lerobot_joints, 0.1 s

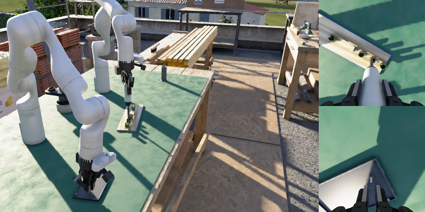R joints -36 51 -15 82 15 59 -2, 498 -570 46, -17 5 -98, -31 -95 0, 10. L joints 52 35 8 78 -4 67 -88, 421 -62 205, 2 0 -100, 70 -72 1, 32. Camera 958 -1223 702, -28 86 -42, 95 31 1
{"right_j1.pos": -36.2, "right_j2.pos": 50.7, "right_j3.pos": -15.3, "right_j4.pos": 82.2, "right_j5.pos": 15.3, "right_j6.pos": 59.1, "right_j7.pos": -1.6, "right_grip.pos": 12, "left_j1.pos": 52.3, "left_j2.pos": 34.5, "left_j3.pos": 8.1, "left_j4.pos": 77.9, "left_j5.pos": -4.3, "left_j6.pos": 67.2, "left_j7.pos": -88.1, "left_grip.pos": 37}

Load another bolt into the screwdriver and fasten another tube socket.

{"right_j1.pos": -36.2, "right_j2.pos": 50.7, "right_j3.pos": -15.3, "right_j4.pos": 82.2, "right_j5.pos": 15.3, "right_j6.pos": 59.1, "right_j7.pos": -1.6, "right_grip.pos": 12, "left_j1.pos": 52.2, "left_j2.pos": 34.8, "left_j3.pos": 8.0, "left_j4.pos": 78.7, "left_j5.pos": -4.5, "left_j6.pos": 66.3, "left_j7.pos": -88.0, "left_grip.pos": 0}
